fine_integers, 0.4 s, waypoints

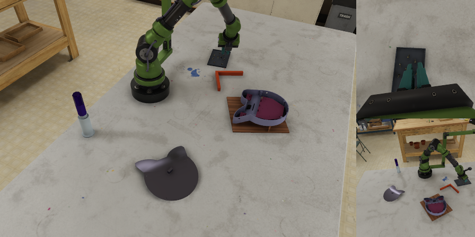R 204 398 48, -20 45 -87, 91 41 0, 13. Camera 542 -841 811, -31 64 -70, 90 44 1
20419,39759,4814,-14654,-22527,-3804,1303

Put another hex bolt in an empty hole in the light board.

19263,42087,3014,-14270,-21694,-4492,1303
